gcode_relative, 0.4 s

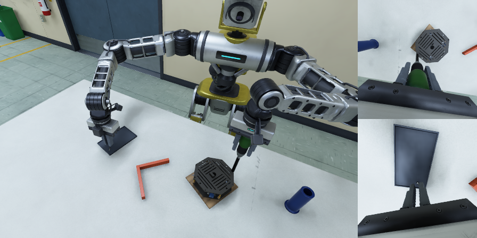R 465 -397 44, 4 0 -100, 1 100 0, 10. L 438 111 195, 2 0 -100, -17 -99 0, 36. Base. Camera 856 24 658, -70 -21 -68, -32 95 4

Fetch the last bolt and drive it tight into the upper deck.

T1 G91 G1 X-0.2 Y1.1 Z-21.0 A-0.4 B0.3 C-0.5 S10.0
T2 G91 G1 X0.0 Y0.0 Z0.0 A0.0 B0.0 C0.0 S26.5
